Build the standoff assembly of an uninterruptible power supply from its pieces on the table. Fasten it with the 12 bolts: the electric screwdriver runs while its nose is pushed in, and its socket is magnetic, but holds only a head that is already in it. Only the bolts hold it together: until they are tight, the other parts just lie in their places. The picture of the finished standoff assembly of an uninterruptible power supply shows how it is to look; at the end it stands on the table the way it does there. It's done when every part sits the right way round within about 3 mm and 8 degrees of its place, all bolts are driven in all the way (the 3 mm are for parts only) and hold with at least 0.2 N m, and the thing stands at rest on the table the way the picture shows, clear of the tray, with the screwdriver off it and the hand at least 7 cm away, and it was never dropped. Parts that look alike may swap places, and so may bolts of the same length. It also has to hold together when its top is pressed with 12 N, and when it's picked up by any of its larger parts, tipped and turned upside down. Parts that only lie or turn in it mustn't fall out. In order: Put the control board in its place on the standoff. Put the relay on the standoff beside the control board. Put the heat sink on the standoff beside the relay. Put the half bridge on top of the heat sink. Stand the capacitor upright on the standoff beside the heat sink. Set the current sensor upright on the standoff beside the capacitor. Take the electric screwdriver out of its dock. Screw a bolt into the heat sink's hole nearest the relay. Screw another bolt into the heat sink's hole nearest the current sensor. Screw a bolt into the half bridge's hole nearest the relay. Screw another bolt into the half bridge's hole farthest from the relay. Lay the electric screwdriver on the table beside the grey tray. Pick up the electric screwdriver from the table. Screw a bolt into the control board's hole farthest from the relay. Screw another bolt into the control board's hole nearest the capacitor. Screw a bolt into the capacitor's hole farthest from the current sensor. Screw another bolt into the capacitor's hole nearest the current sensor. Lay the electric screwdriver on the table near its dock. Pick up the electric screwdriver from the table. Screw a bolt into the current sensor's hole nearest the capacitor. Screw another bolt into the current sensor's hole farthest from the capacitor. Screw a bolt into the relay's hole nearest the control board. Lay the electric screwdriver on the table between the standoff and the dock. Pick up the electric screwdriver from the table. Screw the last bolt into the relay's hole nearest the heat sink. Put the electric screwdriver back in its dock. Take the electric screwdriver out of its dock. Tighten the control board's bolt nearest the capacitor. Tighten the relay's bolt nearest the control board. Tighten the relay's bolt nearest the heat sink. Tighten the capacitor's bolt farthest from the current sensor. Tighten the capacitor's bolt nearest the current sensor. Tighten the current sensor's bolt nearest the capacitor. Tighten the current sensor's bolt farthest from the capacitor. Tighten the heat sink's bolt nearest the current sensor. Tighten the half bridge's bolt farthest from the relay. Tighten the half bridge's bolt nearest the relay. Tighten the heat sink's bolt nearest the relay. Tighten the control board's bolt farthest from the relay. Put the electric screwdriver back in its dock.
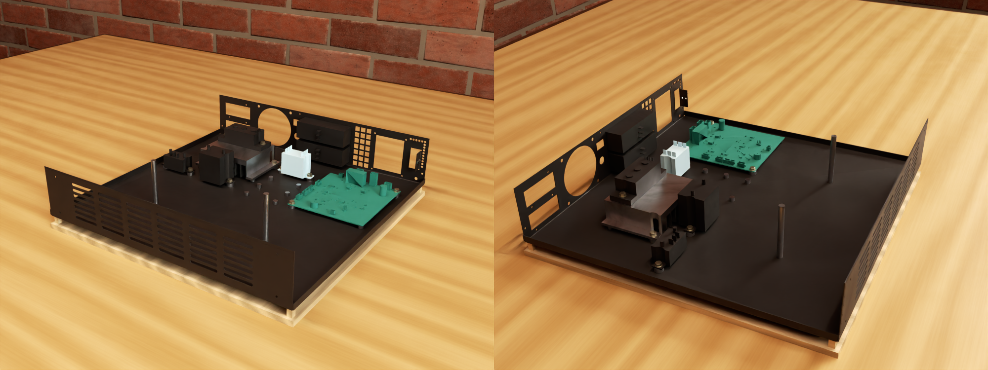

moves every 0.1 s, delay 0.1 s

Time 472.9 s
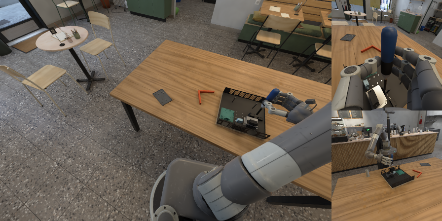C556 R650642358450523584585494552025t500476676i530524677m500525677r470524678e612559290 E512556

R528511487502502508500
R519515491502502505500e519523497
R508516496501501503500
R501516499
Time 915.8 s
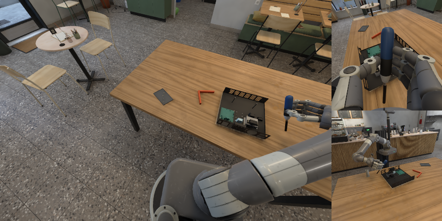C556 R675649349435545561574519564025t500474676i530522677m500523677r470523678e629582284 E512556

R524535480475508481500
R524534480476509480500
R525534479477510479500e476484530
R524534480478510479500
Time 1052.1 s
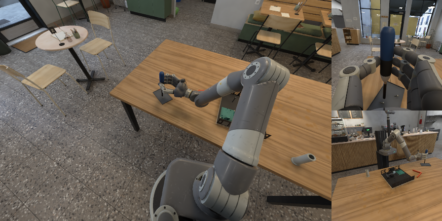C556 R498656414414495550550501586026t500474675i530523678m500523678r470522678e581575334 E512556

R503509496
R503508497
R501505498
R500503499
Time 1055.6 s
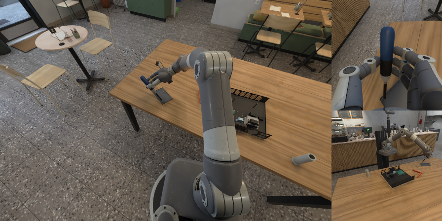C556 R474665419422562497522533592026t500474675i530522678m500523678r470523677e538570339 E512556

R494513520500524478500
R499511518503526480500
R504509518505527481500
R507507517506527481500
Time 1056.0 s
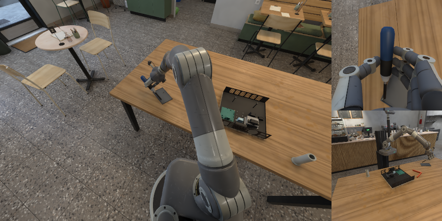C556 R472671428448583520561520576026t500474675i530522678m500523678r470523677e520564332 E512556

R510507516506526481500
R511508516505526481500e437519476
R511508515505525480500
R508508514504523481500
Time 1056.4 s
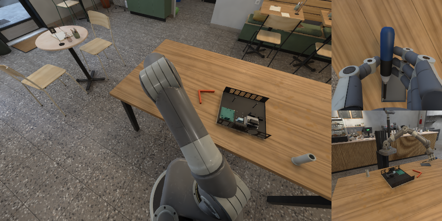C556 R477676436489591540590492543026t500474675i530522678m500523678r470523677e490571320 E512556

R506509509503516487500
R505510505503508492500
R504508502502503496500
R500505500501501498500
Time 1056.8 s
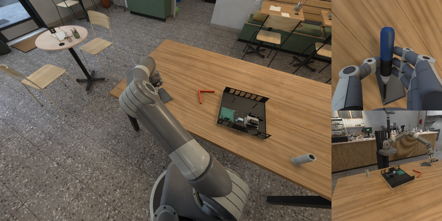C556 R479680438507590543594479528026t500474675i530522678m500523678r470523677e480582318 E512556

R501502500
R501500500
Rr500487496
hold
hold
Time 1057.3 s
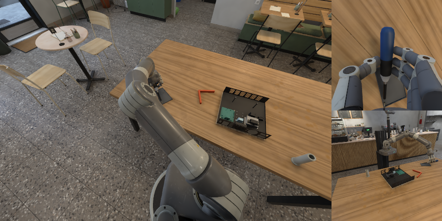C556 R479681439508590543594478528026t500474675i530522678m500523678r470523677e479584318 E512556

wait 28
R500499499
R500500495501500501500
R501500491
R501499491
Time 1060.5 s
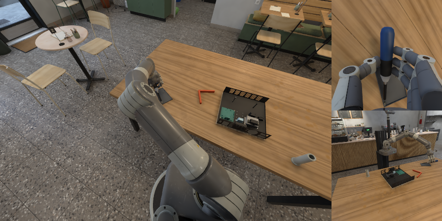C556 R479682437508590543594479527026t500474675i530522678m500523678r470523677e479583317 E512556

R500499494501501500500
R501501495
R502501495
R501501497
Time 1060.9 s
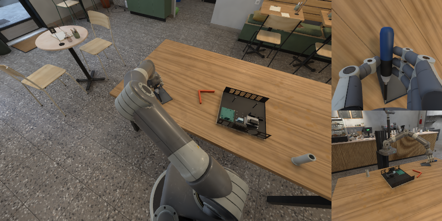C556 R480682435508589544594478527026t500474675i530522678m500523678r470523677e478581315 E512556

R500501498
R501502498
R501501497
R502501497
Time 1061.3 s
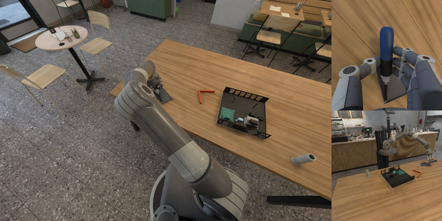C556 R480682434508589544594478527026t500474675i530522678m500523678r470523677e478581315 E512556

R502501496
hold
R501501496
hold
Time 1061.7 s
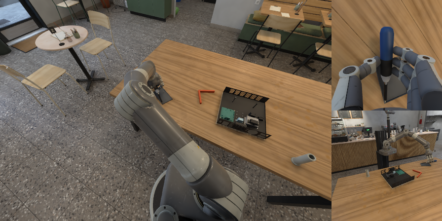C556 R480683433508589544594478527026t500474675i530522678m500523678r470523677e478580314 E512556

R501500497
R502500496
hold
R501501496
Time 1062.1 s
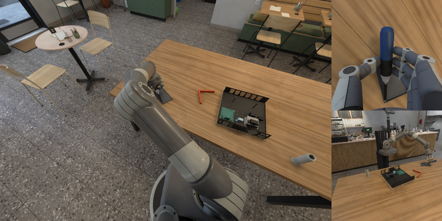C556 R481682433508589544594478527026t500474675i530522678m500523678r470523677e478580314 E512556

R502501496
hold
hold
R500499499
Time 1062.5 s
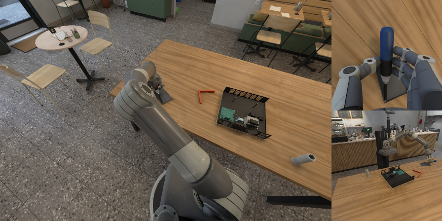C556 R481682433508589544594478527026t500474675i530522678m500523678r470523678e478579314 E512556

R499497501m500487496
R500495502
R501494503
R501492503i500488496
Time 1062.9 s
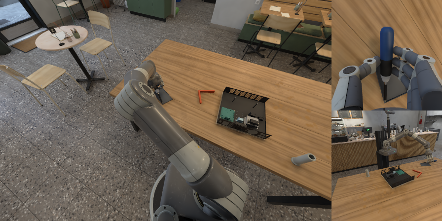C556 R481681434508589544594478527026t500474675i530522677m500523678r470523678e478580314 E512556

R501492503
R502491502
R503490500
R504488498
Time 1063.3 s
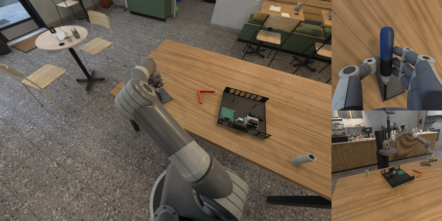C556 R481678435508589544594478526026t500474675i530522677m500523678r470523678e479579314 E512556

R503487497
R501491498
R500496499
hold
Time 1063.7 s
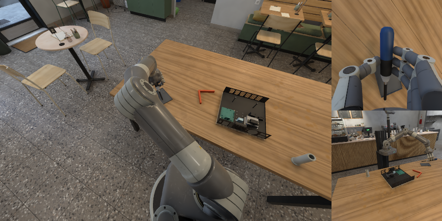C556 R482674434508589544594479526026t500474675i530522677m500523678r470523678e480576313 E512556

hold
hold
hold
hold
hold
hold
hold
hold
Rm500487495
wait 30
R502497498500499500500
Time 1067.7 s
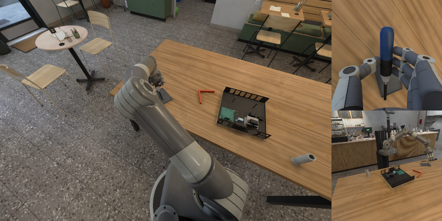C556 R482675434508589544594478526026t500474675i530522677m500522678r470523678e480576313 E512556

R506494497500498501500
R514491494500498503500
R524488491500496505500
R536487488500494507500
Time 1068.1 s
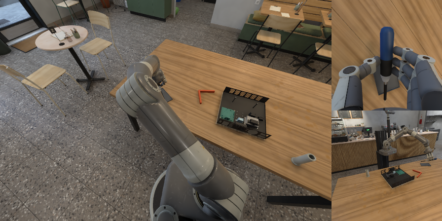C556 R486672432504589545594481529026t500474675i530522677m500522678r470523678e483572313 E512556

R546487485500492508500
R549488482500491509500i500489496e558459503
R545489482500492509500
R542490483501493508500
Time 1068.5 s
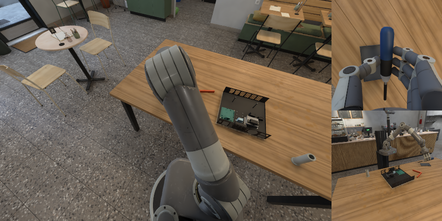C556 R507667424486588545591493541025t500474675i530522677m500522678r470523678e510550314 E512556

R542491484501492508500
R543491484501492509500
R543491484502492509500
R545491483502492509500e542492497
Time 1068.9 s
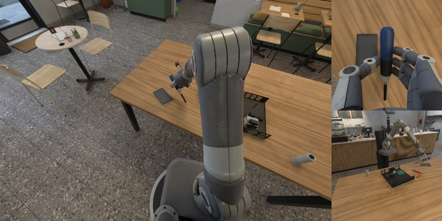C556 R523664418473585545586501550025t500474675i530522677m500522678r470523678e528543313 E512556

R547490482502492510500
R549490481503491511500
R550490480504490511500
R551490478505490512500
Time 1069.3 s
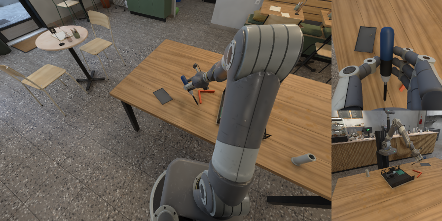C556 R544660410455577545578510561025t500474675i530522677m500522678r470523678e546540311 E512556

R551489477505490513500
R552488477506490513500
R552489477506490513500
R551490478507491513500
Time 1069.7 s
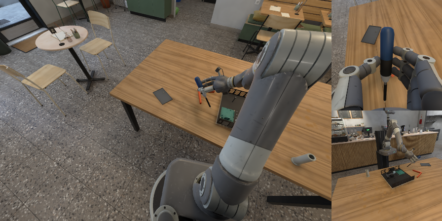C556 R568654399434561543564516575025t500474675i530522677m500522678r470523678e569545311 E512556

R550490478507491513500
R548489476508491514500
R547489474508492514500m500486495
R545490473509492514500
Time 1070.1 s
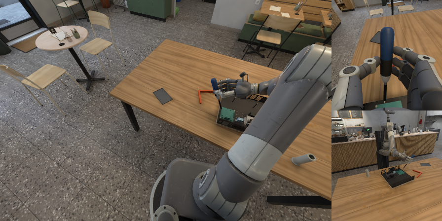C556 R587650389421545541553517583025t500474675i530522677m500522678r470523678e585551311 E512556

R543490471509492514500
R542490469510493515500e548533484
R542489467510494516500
R541488467510494516500
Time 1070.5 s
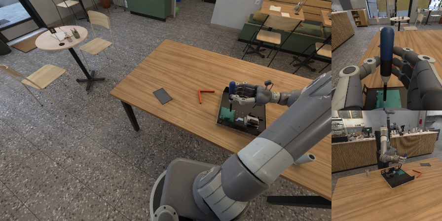C556 R605644376410521537540512591025t500474675i530522677m500522678r470523678e606563305 E512556

R539491469510495514500
R534497473509497512500
R526505480507498510500
R516514487504498507500
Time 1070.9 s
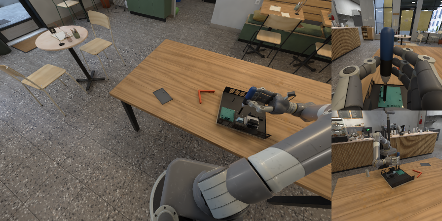C556 R621641363406499534534505594025t500474675i530522677m500522678r470523678e624578292 E512556

R507519493502498505500
R501519497
R499515499
R499509500
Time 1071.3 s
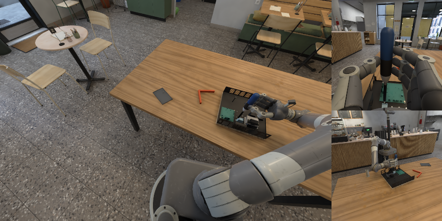C556 R624649360405493532532504595025t500474675i530522677m500522678r470523678e631590288 E512556

R499504500
hold
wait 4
Ri500489497
hold
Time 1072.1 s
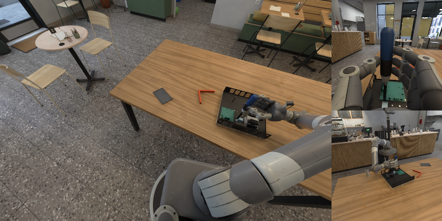C556 R624651361405493532531504595025t500474675i530522677m500522678r470523678e632591288 E512556

hold
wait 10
R500500500
R502501499501500501500
R504503499502500502500
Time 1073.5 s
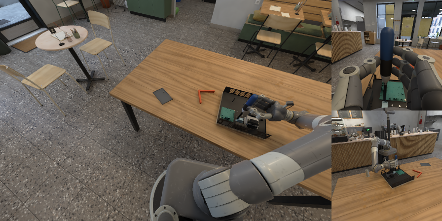C556 R624651361405493532531504595025t500474675i530522678m500522678r470523678e632592288 E512556

R504504499m500486494
R503504500501500501500
R501503500
R500503500
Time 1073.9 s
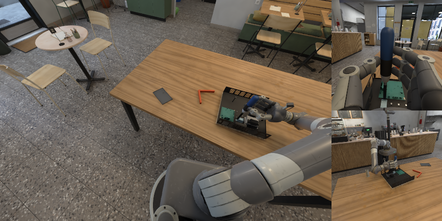C556 R626653360406490531531503595025t500474675i530522678m500522678r470523678e633596287 E512556

R499502500
R499502500
Rm500486495
hold
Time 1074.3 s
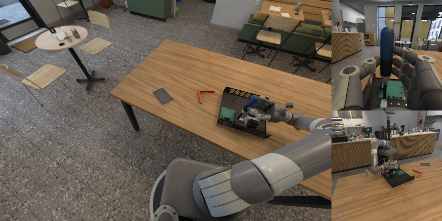C556 R625653361406490531531502595025t500474675i530522678m500522678r470522677e633597288 E512556

hold
hold
hold
hold
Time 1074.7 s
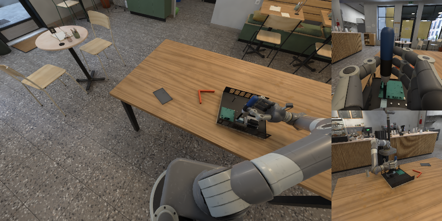C556 R625653361406490531531503595025t500474675i530522678m500522678r470522677e633597288 E512556

hold
hold
hold
hold
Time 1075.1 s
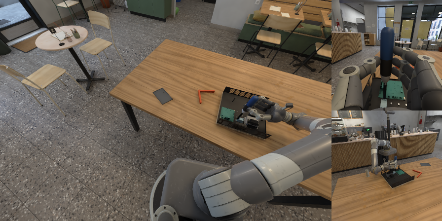C556 R625653361406490531531503595025t500474675i530522678m500522678r470522677e633597288 E512556

hold
hold
hold
hold
hold
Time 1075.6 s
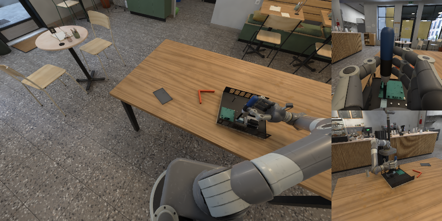C556 R625653361406490531531503595025t500474675i530522678m500522678r470522677e633597288 E512556

R500500499
R499497499
R499497499
Ri500489496
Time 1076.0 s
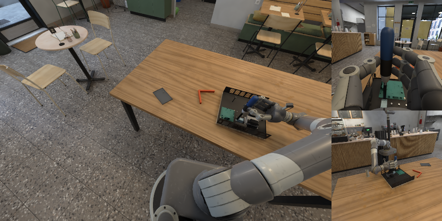C556 R625653360406490531531503595025t500474675i530522678m500522678r470522677e633596287 E512556

hold
R500500500
R500501500
R500502500e499500504
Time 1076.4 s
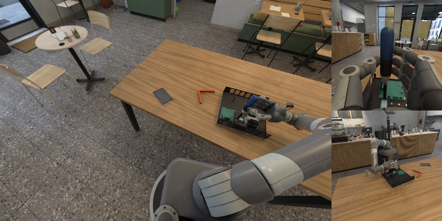C556 R625653360406490531531503595025t500474675i530522678m500522678r470522677e633596287 E512556

R499502500
hold
hold
hold
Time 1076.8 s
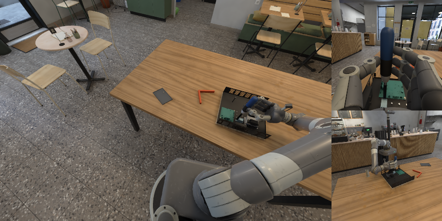C556 R625654360406490531531503595025t500474675i530522678m500522678r470522677e633596288 E512556

hold
R500499500
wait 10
R499500500
R499501500
hold
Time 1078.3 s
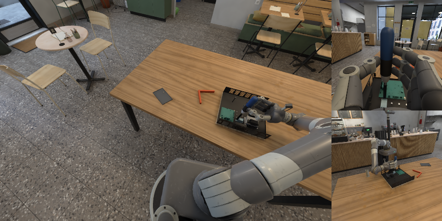C556 R625654360406490531531503595025t500474675i530522678m500522678r470522677e633596289 E512556

R500501500
R500502500
R499502500
R499501500
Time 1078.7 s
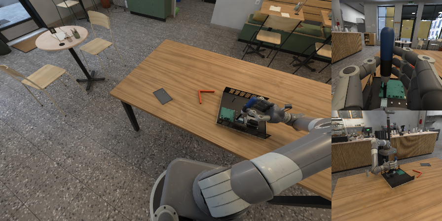C556 R625655360406490531531503595025t500474675i530522678m500522678r470522677e633597289 E512556

R500501500
hold
hold
hold
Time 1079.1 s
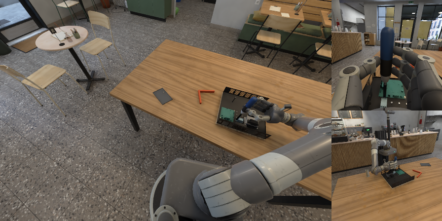C556 R625656360406490531531503595025t500474675i530522678m500522678r470522677e633598289 E512556

hold
hold
hold
hold
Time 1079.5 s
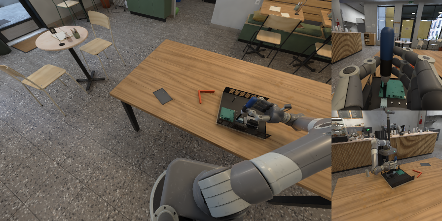C556 R625655360406490531531503595025t500474675i530522678m500522678r470522677e633597289 E512556

hold
hold
hold
hold
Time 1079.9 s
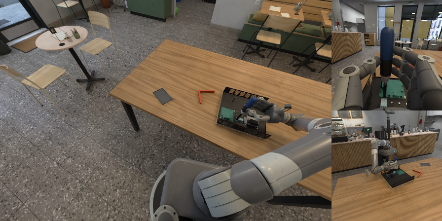C556 R625655360406490531531503595025t500474675i530522678m500522678r470522677e633597289 E512556

hold
hold
hold
hold
